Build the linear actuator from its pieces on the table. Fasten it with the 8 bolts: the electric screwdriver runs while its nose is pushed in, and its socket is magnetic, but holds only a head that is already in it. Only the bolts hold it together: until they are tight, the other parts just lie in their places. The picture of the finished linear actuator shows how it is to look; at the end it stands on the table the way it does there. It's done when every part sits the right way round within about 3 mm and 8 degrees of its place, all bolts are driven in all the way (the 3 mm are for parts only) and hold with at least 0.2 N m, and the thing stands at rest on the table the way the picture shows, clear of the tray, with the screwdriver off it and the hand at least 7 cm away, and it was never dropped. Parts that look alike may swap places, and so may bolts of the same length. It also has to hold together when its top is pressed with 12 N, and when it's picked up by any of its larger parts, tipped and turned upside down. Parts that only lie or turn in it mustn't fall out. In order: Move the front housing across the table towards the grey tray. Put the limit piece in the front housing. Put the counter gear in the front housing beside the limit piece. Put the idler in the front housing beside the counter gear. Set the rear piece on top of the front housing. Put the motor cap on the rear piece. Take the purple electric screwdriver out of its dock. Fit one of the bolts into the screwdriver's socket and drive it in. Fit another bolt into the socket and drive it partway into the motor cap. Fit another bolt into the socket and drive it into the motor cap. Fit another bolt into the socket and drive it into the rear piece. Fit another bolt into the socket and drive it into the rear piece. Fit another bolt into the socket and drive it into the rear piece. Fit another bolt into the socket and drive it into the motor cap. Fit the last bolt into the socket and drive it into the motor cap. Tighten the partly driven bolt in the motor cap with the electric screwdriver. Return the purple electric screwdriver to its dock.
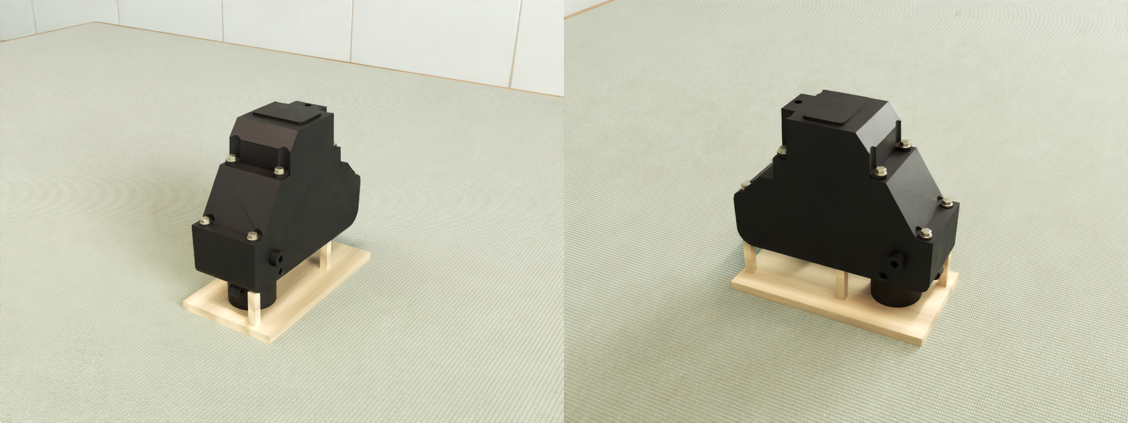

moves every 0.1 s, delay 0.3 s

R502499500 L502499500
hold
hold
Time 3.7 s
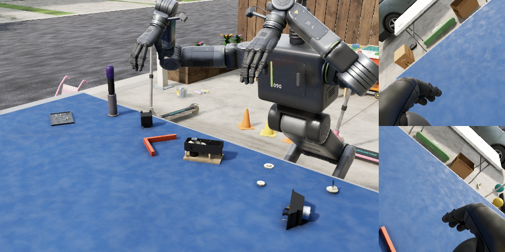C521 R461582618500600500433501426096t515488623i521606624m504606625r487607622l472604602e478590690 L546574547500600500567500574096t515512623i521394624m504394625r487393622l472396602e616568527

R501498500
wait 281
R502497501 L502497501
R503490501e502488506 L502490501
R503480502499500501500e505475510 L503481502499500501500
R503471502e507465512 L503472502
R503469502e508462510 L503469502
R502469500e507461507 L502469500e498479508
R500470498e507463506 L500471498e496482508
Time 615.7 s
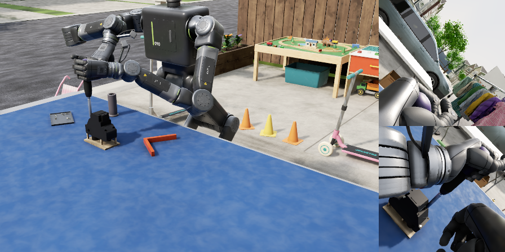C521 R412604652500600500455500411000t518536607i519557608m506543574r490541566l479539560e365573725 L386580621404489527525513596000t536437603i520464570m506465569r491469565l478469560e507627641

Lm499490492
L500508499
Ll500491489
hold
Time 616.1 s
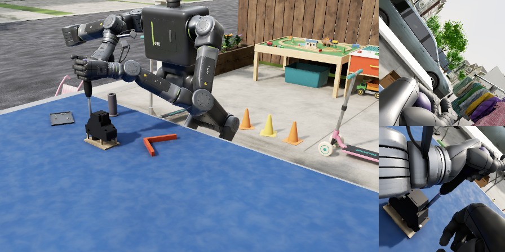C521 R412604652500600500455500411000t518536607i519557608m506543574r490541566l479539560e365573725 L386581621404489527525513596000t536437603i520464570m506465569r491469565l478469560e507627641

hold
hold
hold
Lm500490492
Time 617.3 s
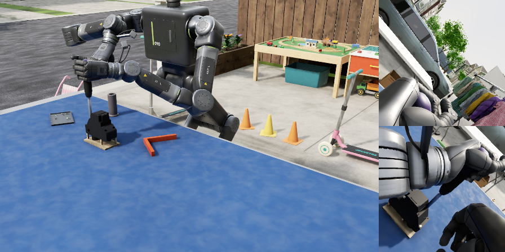C521 R412604652500600500455500411000t518536607i519557608m506543574r490541566l479539560e365573725 L386581622404490527525513596000t536437603i520464570m506466569r491469565l478469560e507627641

hold
L500508499
hold
hold
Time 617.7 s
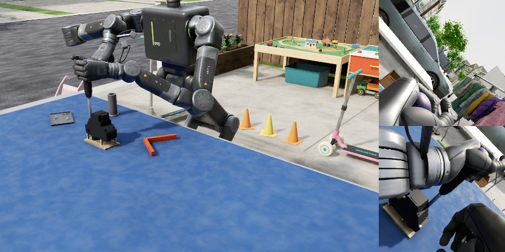C521 R412604652500600500455500411000t518536607i519557608m506543574r490541566l479539560e365573725 L386581622404489527525513596000t536437603i520464570m506466569r491469565l478469560e507627641

Ll500492488
hold
hold
hold
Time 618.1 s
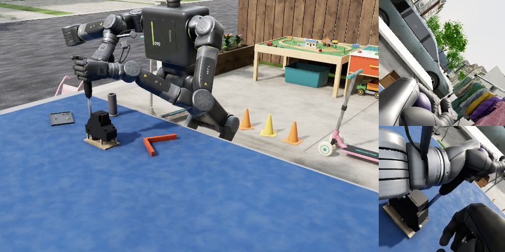C521 R412604652500600500455500411000t518536607i519557608m506543574r490541566l479539560e365573725 L386581622404490527525513596000t536437603i520464570m506466569r491469565l478469560e507627641

L500508498
Lr498490490
hold
hold
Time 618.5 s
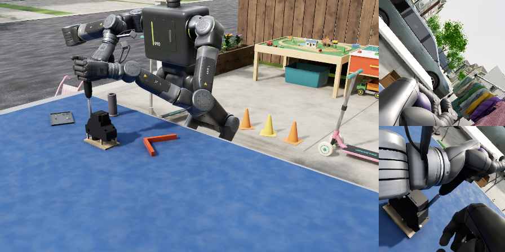C521 R412604652500600500455500411000t518536607i519557608m506543574r490541566l479539560e365573725 L386581622404490527525513596000t536437603i520464570m506466569r491469565l478469560e507627641

hold
hold
hold
hold
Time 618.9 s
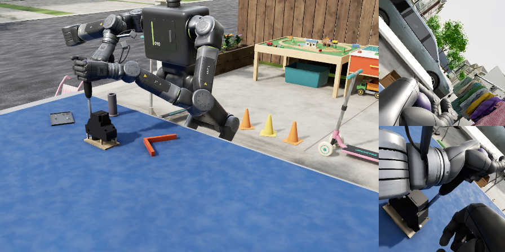C521 R412604652500600500455500411000t518536607i519557608m506543574r490541566l479539560e365573725 L386581621404490527525513596000t536437603i520464570m506466569r491469565l478469560e507627641

hold
L501508499
hold
hold
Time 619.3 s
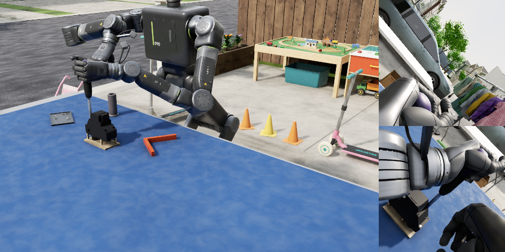C521 R412604652500600500455500411000t518536607i519557608m506543574r490541566l479539560e365573725 L386581621404490526525513596000t536437603i520464570m505466569r491469565l478469560e507628641

Lr499489490
Ll500491487
hold
hold
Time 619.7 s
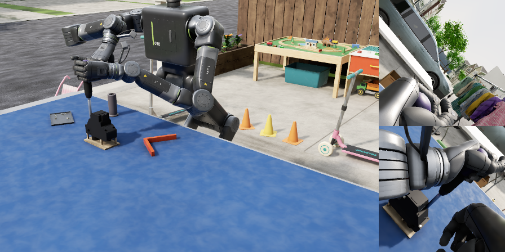C521 R412604652500600500455500411000t518536607i519557608m506543574r490541566l479539560e365573725 L386581622404490527525513596000t536437603i520464570m505466569r491469565l478469560e507628641

hold
hold
L500506499i501490485
L499489499e497496495
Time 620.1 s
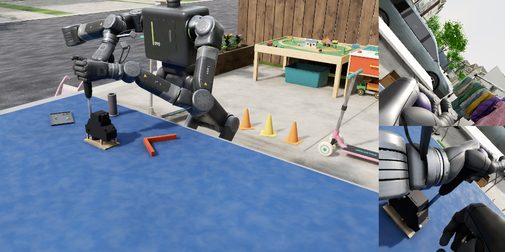C521 R412604652500600500455500411000t518536607i519557608m506543574r490541566l479539560e365573725 L386581622404489527525513596000t536437603i520464570m506466569r491469565l478469560e507628641

L499467499
L499460499l501491488e490482482
L500466501
L500484502
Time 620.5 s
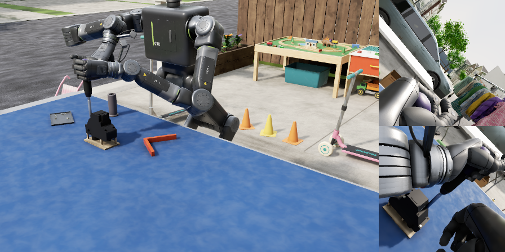C521 R412604652500600500455500411000t518536607i519557608m506543574r490541566l479539560e365573725 L386579621404490526525512596000t536436603i519464570m505466569r491469565l478469560e506627640

L501493502
hold
hold
L500498501499500500500
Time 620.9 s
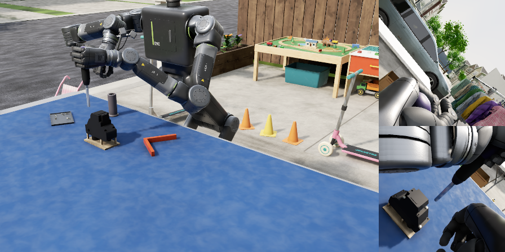C521 R412604652500600500455500411000t518536607i519557608m506543574r490541566l479539560e365573725 L386568621404489526525512596000t536436603i519464570m505466569r491469565l478469560e503621635

hold
hold
L501499501
hold
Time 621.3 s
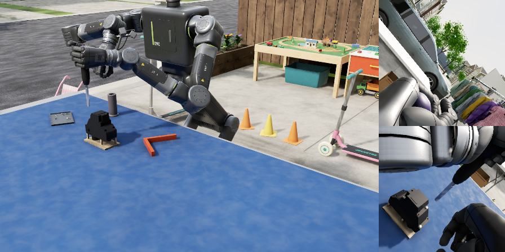C521 R412604652500600500455500411000t518536607i519557608m506543574r490541566l479539560e365573725 L386568621404488526525513596000t536436603i519464570m505466569r491469565l478469560e503621635

Li502490485r499489490
hold
Ll500491488
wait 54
Lr499489491
hold
hold
hold
hold
hold
Li502490486
Lr499489490
hold
hold
hold
hold
hold
hold
Ll499491489
hold
hold
hold
hold
Ll500492488
hold
hold
Ll501491488
hold
hold
Li501490485
hold
hold
hold
hold
hold
Lr498489490
hold
hold
hold
hold
Li502490485
hold
hold
Lr499489490
hold
hold
Ll500492487
hold
hold
hold
Lr499489490
hold
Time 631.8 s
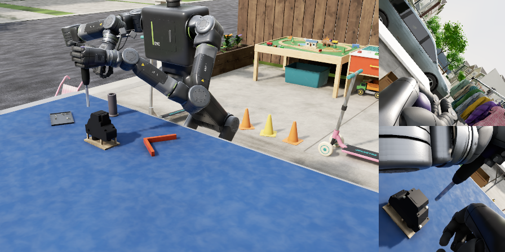C521 R412604652500600500455500411000t518536607i519557608m506543574r490541566l479539560e365573725 L386568621404488526525513596000t536437603i520464570m505466569r491469565l478469560e503622636

hold
hold
hold
Ll501491488
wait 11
Lm501489493
hold
hold
hold
Lm500490493r499489490
hold
Lm499490492
Rt500499500i500501500
R498500502500501500500t500497500i500503500
R495503503500502500500
R488506505500504500500
R481510508500505500500
R472515511500508500500e490506523
R466520514500510500500
R462522516499511501500 Ll500491488
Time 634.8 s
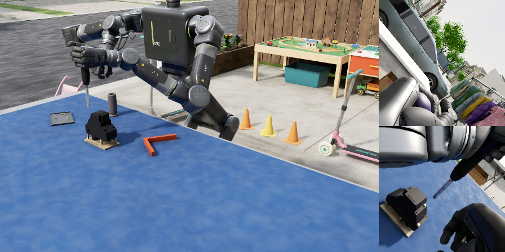C521 R410606653500600500452500412003t518534606i519560608m506543574r490541566l479539560e364574727 L386568621404488526525513596000t536437603i520464570m505466569r491469565l478469560e503622635

R460524518500511501500
R458524519500512500500
R457523518500512500500e492507534
R457522518500512500500
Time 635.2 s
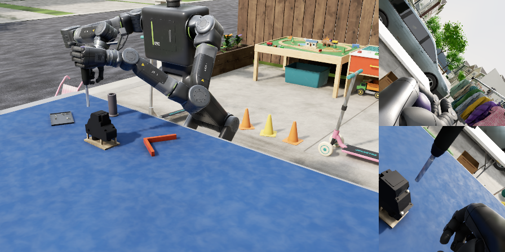C521 R397613658500600500442500419003t518534606i519560608m506543574r490541566l479539560e360577737 L386568621404488526525513596000t536437603i520464570m505466569r491469565l478469560e503621636

R458523518500512500500 Li502490486
R459523518500513500500
R460522518500512501500
R459522518500512501500e499503524
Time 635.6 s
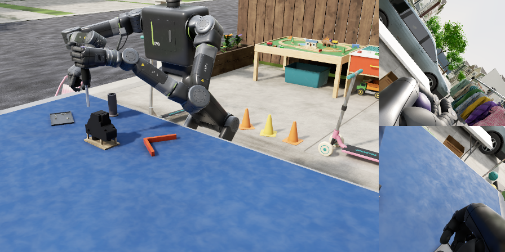C521 R380623665500600500430500429003t518534606i519560608m506543574r490541566l479539560e357581751 L386568621404488526525513596000t536437603i520464570m505466569r491469565l478469560e503622635

R457523518500512501500
R459524517500512500500
R464524516499511500500
R475525512499508501500
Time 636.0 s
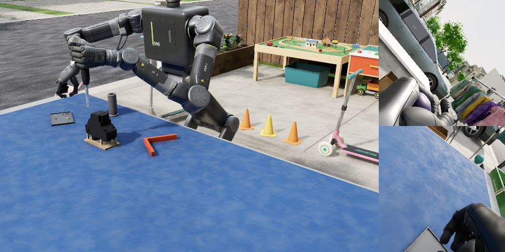C521 R363632672500600500419500442003t518534606i519560608m506543574r490541566l479539560e357583761 L386568621404488526525513596000t536437603i520464570m505466569r491469565l478469560e503622635

R488526506500504501500
R496522502
R500515500e501503498
R501507500
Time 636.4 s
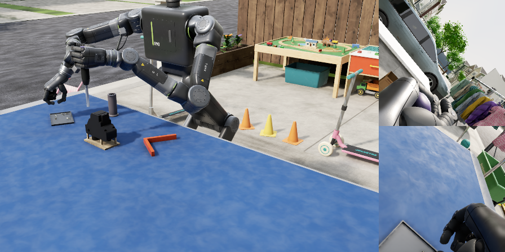C521 R349643678500600500411500455003t518534606i519560608m506543574r490541566l479539560e357586768 L385568621404488526525513596000t536437603i520464570m505466569r491469565l478469560e503622635

hold
hold
Ll500491489
hold
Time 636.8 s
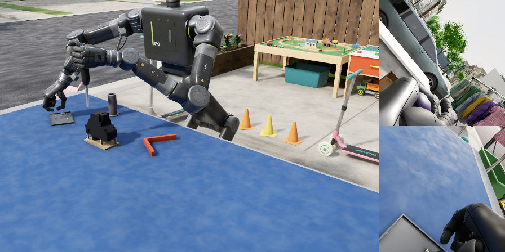C521 R347650678500600500410500455003t518534606i519560608m506543574r490541566l479539560e358588767 L385568621404488526525513596000t536437603i520464570m505466569r491469565l478469560e503622635

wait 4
Li501490485
hold
hold
hold
Ll500491488
hold
hold
R501499500
R501503499500501500500
R501507498500502500500
R500513497500502500500 Lr498489491
R499517497500502500500
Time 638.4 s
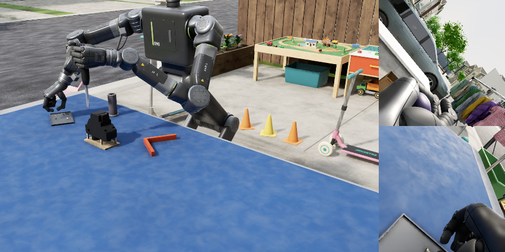C521 R347650678500600500410500455003t518534606i519560608m506543574r490541566l479539560e358588767 L385568621404488526525513596000t536436603i519464570m505466569r491469565l478469560e503622635

R500516498500500500500 Li502490485
R502511500500498500500
R502505502500491500500
R503502502499485500500
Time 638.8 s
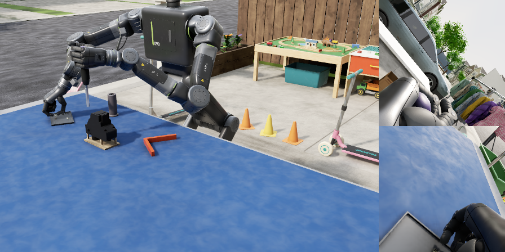C521 R347656677500600500409500458003t518534606i519560608m506543574r490541566l479539560e359590765 L385568621404488526525513596000t536436603i519464570m505466569r491469565l478469560e503622635

R503499502499481500500 Lr499489490
R504499502500479500500
R504498502500479501500
R504498502500479500500e497489511
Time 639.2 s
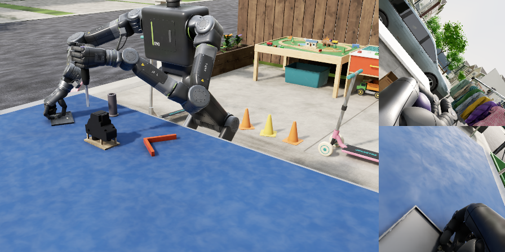C521 R348659677500600500416500445003t518534606i519560608m506543574r490541566l479539560e359591767 L385568621404488526525513596000t536437603i520464570m505466569r491469565l478469560e503622635

R503494502499484500500
R502490503499490500500t500502500i500497500
R500484503498500502500t500502499i500498499
R497481503496509503500t500505498i500496498m500500498r500500498l500500498 Ll501492487
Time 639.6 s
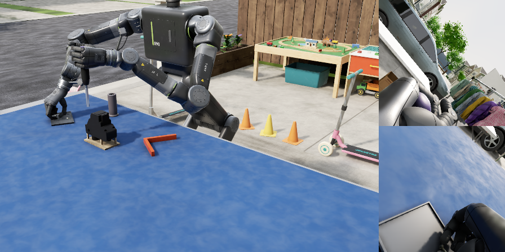C521 R349658678500600500435500424003t518534606i519560608m506543574r490541566l479539560e358588772 L385568621404488526525513596000t536437603i520464570m505466569r491469565l478469560e503622635

R497483502496511503500t500507497i501494497m500500497r500500497l501500497 Lr499489490
R498488501497509503500m500500497r500500497
R499493501499505502500m500500497r500500497l501501497
R500496500t500496502i499504502m500500502r500500502l500500502
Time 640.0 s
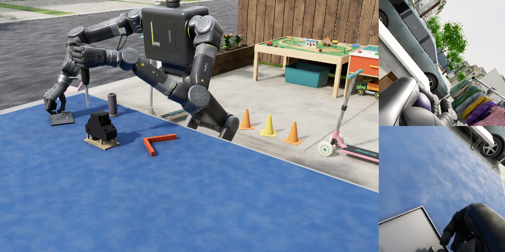C521 R348653679497600496433495426000t518537605i519557607m506543573r490541565l478539559e358585776 L385568621404488526525513596000t536437603i520464570m505466569r491469565l478469560e503622635

Rm500500502r500499503l500500502
Rl500499502
Rt500499501m500501502r500500502l500500502
hold
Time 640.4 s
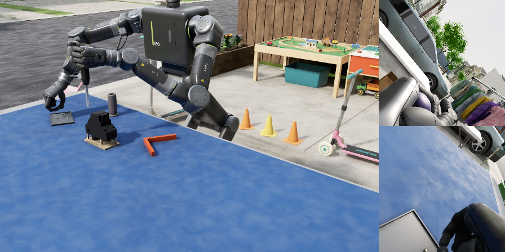C521 R347651679495600495429493430000t518539605i519555607m506543572r490540563l479539557e358586776 L385568621404488526525513596000t536437603i520464570m505466569r491469565l478469560e503622635

hold
hold
hold
Ll501491488
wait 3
R501500500499502500500
R501503500499503501500
R502508500499506502500 Ll500491488
R502512501498509503500
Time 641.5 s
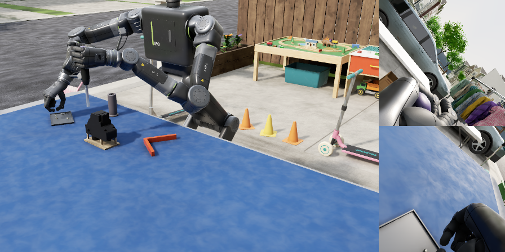C521 R347650679495600495429493430000t518537606i518558608m506544574r490540566l479539560e358586776 L385568621404488526525513596000t536437603i520464570m505466569r491469565l478469560e503622635

R502514501498509502500
R501513501498507502500
R501510500
R501508500 Li502490486
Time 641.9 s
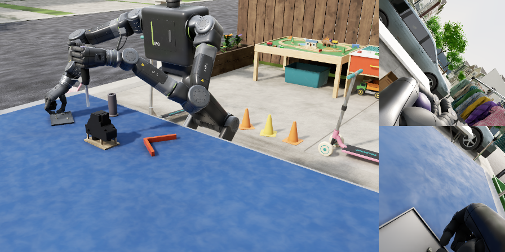C521 R347654679492599493423490437000t518537606i518558608m506544574r490540566l479539560e359589775 L385568621404488526525513596000t536437603i520464570m505466569r491469565l478469560e503622635

R501505500 Lm501489493
Re499498498
R501499501
Lm500490492r499489490
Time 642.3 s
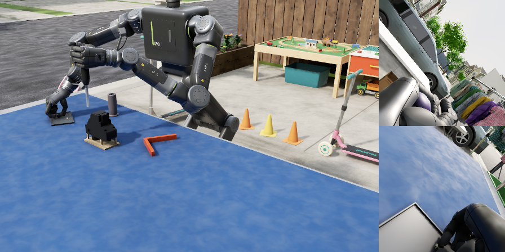C521 R347659679490599493420488441000t518537606i518558608m506544574r490540566l479539560e360592774 L385568621404488526525513596000t536437603i520464570m505466569r491469565l478469560e503622635

hold
hold
Lm499490492
R501499500
R501500500500501500500
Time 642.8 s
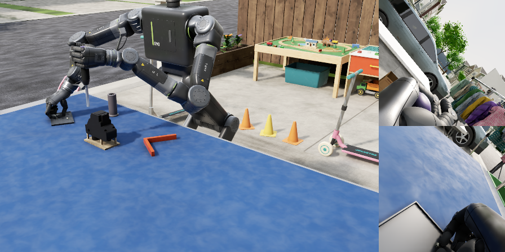C521 R347659679490599493420488441000t518537606i518558608m506544574r490540566l479539560e360591773 L385568621404488526525513596000t536437603i520464570m506466569r491469565l478469560e503622635

hold
R501500500
R501501500
hold
Rt500502501i501497500
Rt500504501i501495500
hold
Rt500503501i500496500
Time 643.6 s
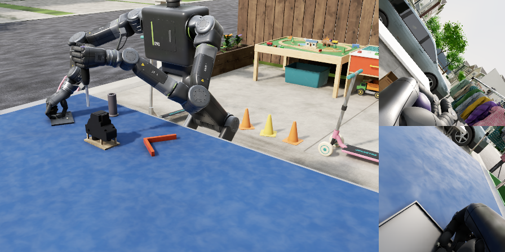C521 R347660679490599493420488441000t518537606i518558608m506544574r490540566l479539560e360592773 L386568621404488526525513596000t536437603i520464570m505466569r491469565l478469560e503622635

Rt500499500i500499499
Rt500501498i500497498m500500498r500500498l500500498
Rt501504497i501495496m500500497r500500497
R501501501m500500497r500500497l501500497 Li501490485
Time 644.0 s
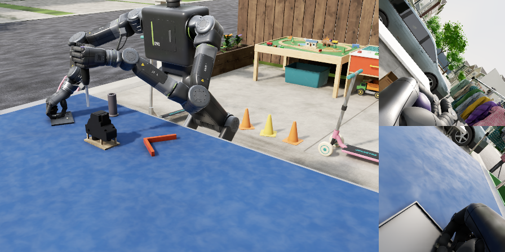C521 R347659679490599493420488441000t517541606i519554608m506544574r490540566l479539560e360592773 L385568621404488526525513596000t536437603i520464570m505466569r491469565l478469560e503622635

Rt501505498i501495497m500500497r500500497
Rt501503499i501496498m500500497r500500497l501501497
Rt500502500i500497499m500500497r500500497
Rm500500497l500500498
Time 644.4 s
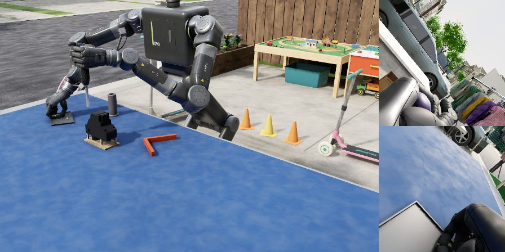C521 R347660679490599493420488441000t518541605i519553607m506544571r490540563l479539557e360592773 L385568621404488526525513596000t536437603i520464570m505466569r491469565l478469560e503622635

Rr500501498l499501499
Re520539511
hold
R500499503
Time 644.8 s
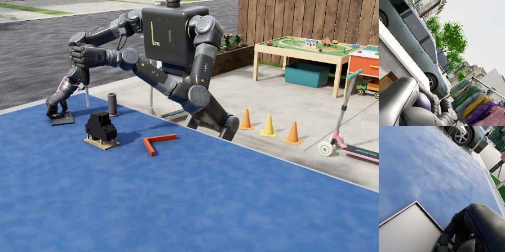C521 R347660679490599493420488441000t517541605i519553607m507544567r490540560l479540554e360592773 L386568621404488526525513596000t536437603i520464570m505466569r491469565l478469560e503622635

R499496503m500500499r500501499l501500499
R500494500
R500492500t501501500 Ll500491489
R501491500i500498499m500500501r500500501
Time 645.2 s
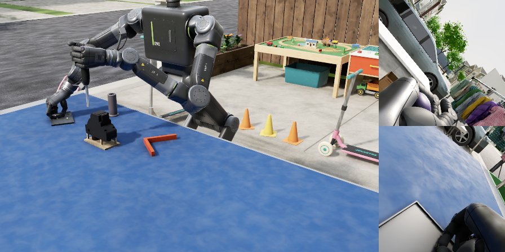C521 R347660679491599493420488441000t517541605i519553608m507544567r490541559l478541554e365601776 L386568621404488526525513596000t536437603i520464570m505466569r491469565l478469560e503622635

R501491500l500500501 Li502490485
Rt500501499i500499499m500500502
Rr500500501
Rl500499501
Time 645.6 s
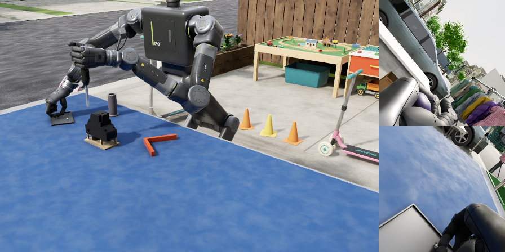C521 R347657679490599493420488441000t518540606i519553608m507544566r490542559l479541553e364601776 L385568621404488526525513596000t536437603i520464570m505466569r491469565l478469560e503622635

Rm500500501r500499501
Ri500499500
Rl500500501
Rm500500501r500500501
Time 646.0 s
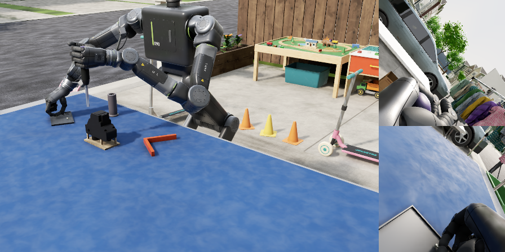C521 R347656679490599493420488441000t518540606i519553607m507544568r490542560l479540555e364600776 L385568621404488526525513596000t536437603i520464570m505466569r491469565l478469560e503622635

Lm500489493l500492488
hold
hold
hold
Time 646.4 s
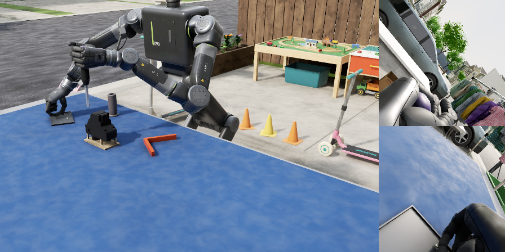C521 R347656679490599493420488441000t518540606i519553608m507544569r490541561l478540555e364600776 L385568621404488526525513596000t536437603i520464570m505466569r491469565l478469560e503622635

Lm500490492
hold
hold
hold
hold
hold
hold
Ll501491488
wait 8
Ll500492487
hold
hold
hold
hold
hold
R501497500
R501493500 L501496500
R501487500 L501495500
R501478501500499500500 L501494501l501491488
R502473500498498498500 L502494501
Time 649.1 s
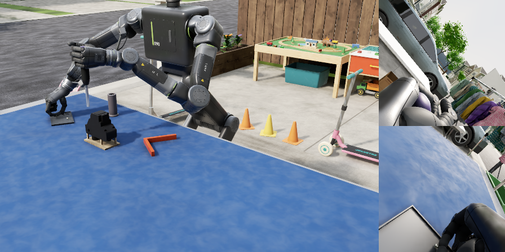C521 R347656679491599493420488441000t518540606i519553608m507544569r490541561l478540556e364600776 L385568621404488526525513596000t536437603i520464570m506466569r491469565l478469560e503622635

R504474498496497493500 L502492501e500494494
R507481497495496489500 L502490501
R507485496494495488500 L500489504
R508489497494494487500 L498489507500501499500r498490490
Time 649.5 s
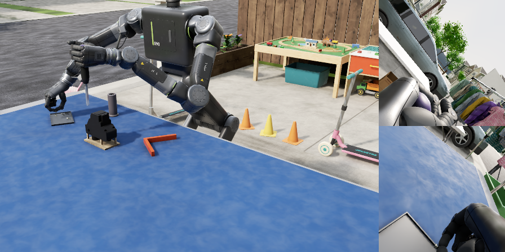C521 R347649679491599492421488440000t518540606i519553608m507544569r490541561l478540556e363598777 L385567621404488526525513596000t536437603i520464570m506466569r491469565l478469560e502621635

R507490497493494487500 L496491512500502499500
R508490497493494487500 L495493515
R508491497493495486500 L494493518500502500500
R509491497493495486500 L494492519500502500500e490498502
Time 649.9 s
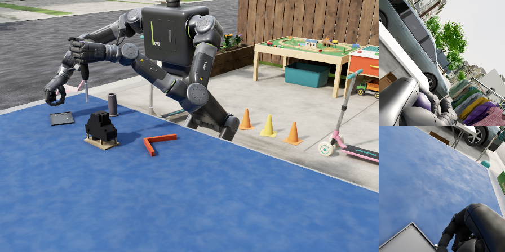C521 R350643677508598484423496436000t518540606i519553608m507544569r490541561l478540556e362594781 L385564622404488527525513596000t536437603i520464570m506466569r491469565l478469560e501619633

R508492497493495487500 L493492520499503499500
R508491497493494487500 L493492520499503499500
R507491496493494487500 L493493520r499489490
R507491496493494487500 L494493519500502500500
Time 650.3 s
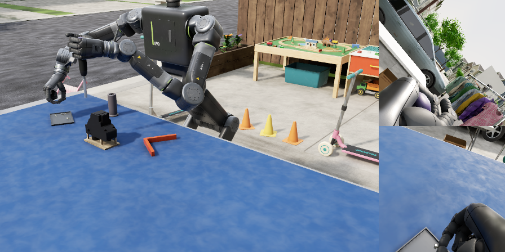C521 R353640676527593476428504430000t518540606i519553608m507544569r490541561l478540556e362592784 L382561629405488529528512595000t536437603i520464570m506466569r491469565l478469560e497619635

R508492497493495487500 L493493520500503500500
R508492497493495487500 L493493520500503499500
R509492497493494487500 L493493521500503499500e487497503
R509492496493494486500e501505497 L494492521
